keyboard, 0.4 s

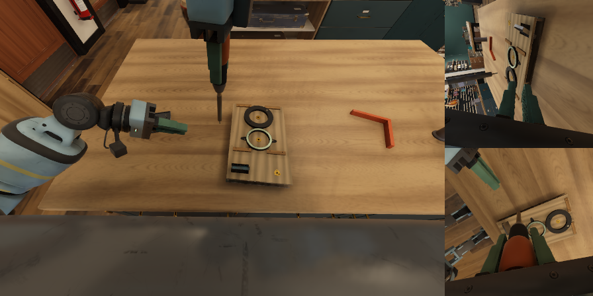R -5 177 280, -1 100 0, 27 0 96, 37. L -111 337 262, 87 47 13, -49 86 17, 12. Base. Camera 472, 0 86 51, 100 0 0

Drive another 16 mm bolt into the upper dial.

R> f1 s1 x37 L> d30 f7 w7 k30 q11 l11
